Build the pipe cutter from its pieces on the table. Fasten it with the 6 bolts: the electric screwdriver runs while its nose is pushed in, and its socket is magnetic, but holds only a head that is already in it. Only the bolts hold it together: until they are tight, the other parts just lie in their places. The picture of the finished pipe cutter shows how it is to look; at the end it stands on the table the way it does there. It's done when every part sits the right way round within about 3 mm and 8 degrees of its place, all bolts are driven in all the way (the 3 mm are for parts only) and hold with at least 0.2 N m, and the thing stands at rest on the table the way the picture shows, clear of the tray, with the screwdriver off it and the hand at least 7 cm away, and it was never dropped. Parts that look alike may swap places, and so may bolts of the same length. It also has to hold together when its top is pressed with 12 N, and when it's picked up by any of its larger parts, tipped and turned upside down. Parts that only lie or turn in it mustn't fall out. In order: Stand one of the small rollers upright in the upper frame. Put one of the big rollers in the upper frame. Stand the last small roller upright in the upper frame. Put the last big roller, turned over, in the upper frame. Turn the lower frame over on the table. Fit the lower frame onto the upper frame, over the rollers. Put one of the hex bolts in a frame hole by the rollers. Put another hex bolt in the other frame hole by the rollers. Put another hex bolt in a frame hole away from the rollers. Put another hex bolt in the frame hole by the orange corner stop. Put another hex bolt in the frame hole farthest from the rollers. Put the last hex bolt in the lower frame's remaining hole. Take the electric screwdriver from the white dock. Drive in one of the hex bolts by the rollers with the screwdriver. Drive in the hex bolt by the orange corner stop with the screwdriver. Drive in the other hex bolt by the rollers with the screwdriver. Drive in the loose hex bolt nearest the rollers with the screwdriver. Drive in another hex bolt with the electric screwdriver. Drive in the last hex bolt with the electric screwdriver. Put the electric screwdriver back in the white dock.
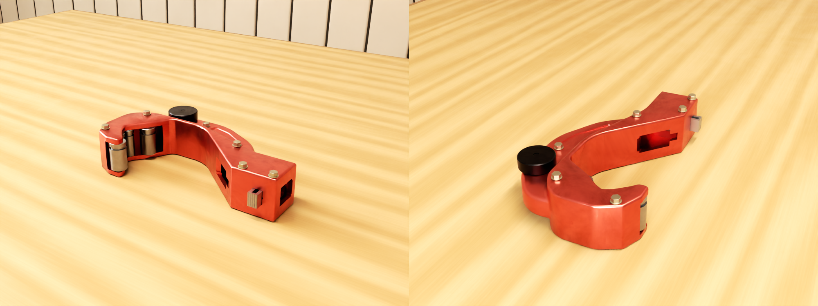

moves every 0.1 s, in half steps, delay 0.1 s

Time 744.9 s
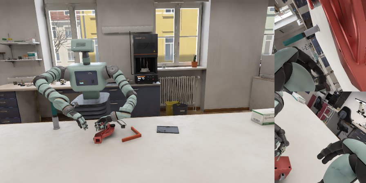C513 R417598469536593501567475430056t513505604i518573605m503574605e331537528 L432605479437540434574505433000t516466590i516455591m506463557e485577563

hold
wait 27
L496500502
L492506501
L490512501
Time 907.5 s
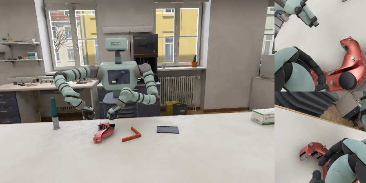C513 R416601503500600500578501562004t515527590i515552592m505536562e359533541 L455605507498600505589500546000t515466590i516454591m506463557e531583558

L507496487479514490500
L507498487479512492500
L507498487479512492500
L503496488479512492500
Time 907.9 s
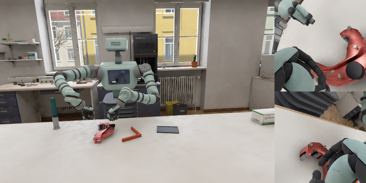C513 R416601502500600500578501562004t515527590i515552592m505536562e359533541 L456605503505599489593500536000t515466590i516454591m506463557e531582557

L501496488479514492500
L501498486477514494500
L500500484477512494500
L499498486477512494500
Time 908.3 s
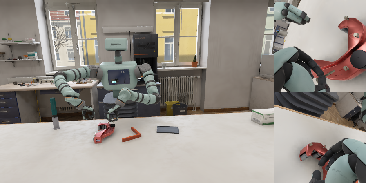C513 R416601503500600500578501562004t515527590i515552592m505536562e359533541 L456605499508596472596500527000t515466590i516454591m506463557e532582557

L495496487477514494500
L495496487477514494500
L493496487477512496500e495506507
L493498487476512499500
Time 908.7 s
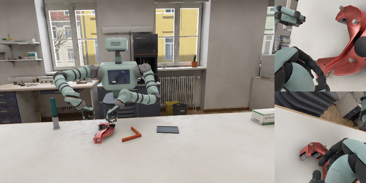C513 R416601503500600500578501562004t515527590i515552592m505536562e359533541 L455605495509589456599499517000t515466590i516454591m506463557e532582557

L491498487476512499500
R502492502 L491500487478512498500
R500470496498502496500e494502505 L489500489478514498500
R499444488495506490500e483506510 L487498491476514499500
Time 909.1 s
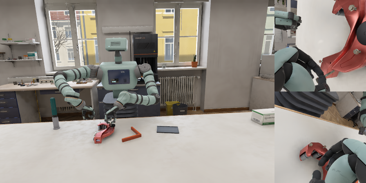C513 R416600502500600500578500562004t515527590i515552592m505536562e360533541 L453605491505580440600499508000t515466590i516454591m506463557e531583559

R498422482493508487500e481500512 L487496493476514499500
R499408474490508485500e485496510 L485496496476512499500
R506402465488510481500e492496505 L485492496476512501500
R516410460488514477500e500506500 L483492496478514502500
